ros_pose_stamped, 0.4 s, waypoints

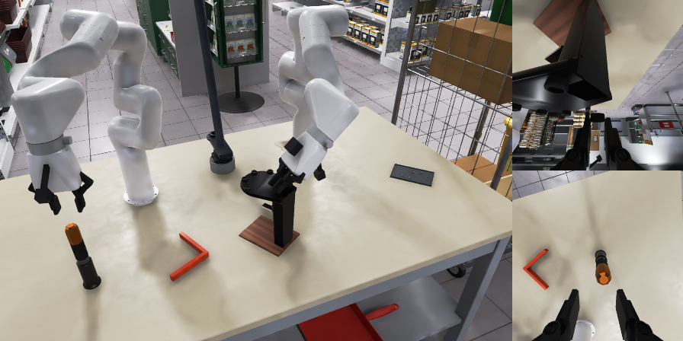R 420 -501 282, 6 -1 -100, -25 -97 0, 48. L 497 26 246, 0 -71 -71, 100 0 0, 18. Camera 1282 -328 856, -78 29 -55, 36 93 -3
right_pose: {position: {x: 0.4197, y: -0.5012, z: 0.2815}, orientation: {x: 0.992, y: -0.124, z: 0.030, w: 0.001}}
right_gripper: {position: 0.0484}
left_pose: {position: {x: 0.4965, y: 0.0259, z: 0.2460}, orientation: {x: 0.655, y: 0.652, z: -0.272, w: 0.270}}
left_gripper: {position: 0.0177}

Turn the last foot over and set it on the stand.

right_pose: {position: {x: 0.4179, y: -0.5115, z: 0.2664}, orientation: {x: 0.991, y: -0.130, z: 0.000, w: 0.001}}
left_pose: {position: {x: 0.4966, y: 0.0260, z: 0.2460}, orientation: {x: 0.655, y: 0.651, z: -0.272, w: 0.270}}
left_gripper: {position: 0.0121}
